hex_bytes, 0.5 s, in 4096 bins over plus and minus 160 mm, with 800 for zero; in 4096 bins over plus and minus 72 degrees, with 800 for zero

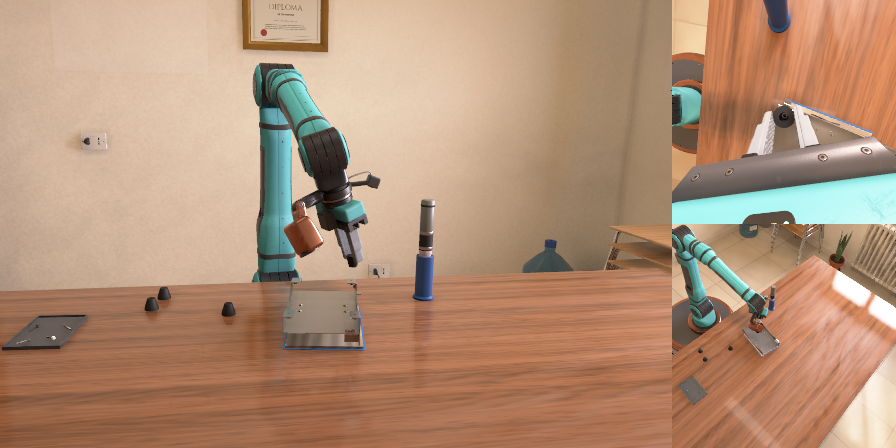R 39 296 1108, 27 94 19, 55 0 -83, 27. Base. Camera 418, 0 21 98, 100 -2 0

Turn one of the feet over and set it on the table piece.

7B27FD8D6800807800FF5800800800
